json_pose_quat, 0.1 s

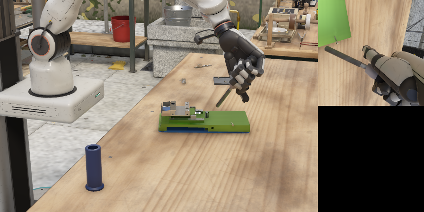R 741 -172 922, 1 -78 -63, 83 36 -43, 0, tips 94 135 113, 31 51 94, 8 50 80, -17 50 76, -40 58 88. Base. Camera 948 -1615 1415, -27 90 -34, 96 29 0
{"arm": {"position": [0.741, -0.172, 0.922], "rotation": [0.208, 0.423, 0.796, -0.379], "gripper": 0.000, "thumb": [0.094, 0.135, 0.113], "index": [0.031, 0.051, 0.094], "middle": [0.008, 0.050, 0.080], "ring": [-0.017, 0.050, 0.076], "little": [-0.040, 0.058, 0.088]}, "base": [0.000, 0.000, 0.000]}

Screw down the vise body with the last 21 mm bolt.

{"arm": {"position": [0.738, -0.186, 0.912], "rotation": [0.152, 0.470, 0.777, -0.392], "thumb": [0.091, 0.136, 0.113], "index": [0.031, 0.051, 0.090], "middle": [0.008, 0.053, 0.079], "ring": [-0.017, 0.051, 0.075], "little": [-0.040, 0.058, 0.086]}}
